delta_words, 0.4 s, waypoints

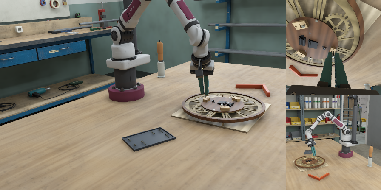R 220 348 1058, 16 91 39, -93 0 38, 6. Camera 428, -2 31 95, 100 6 0

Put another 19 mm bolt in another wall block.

R right 1 down 6 away 1 tipaway 0 close 6
